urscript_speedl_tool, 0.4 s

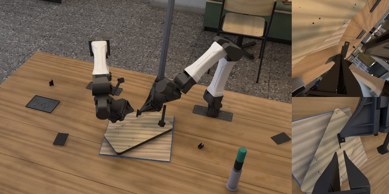R -57 1017 1118, 61 78 13, 77 -56 -30, 15. L -6 1045 1146, -77 56 29, -62 -77 -15, 1. Camera 1150, 1 64 77, 100 -1 0

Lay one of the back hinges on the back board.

speedl(in_tool([0.005, -0.005, 0.050, -0.06, 0.03, 0.01]), a=5) # right
rq_move(204) # right
speedl(in_tool([0.000, 0.000, 0.000, 0.00, 0.00, 0.00]), a=5) # left
rq_move(255) # left
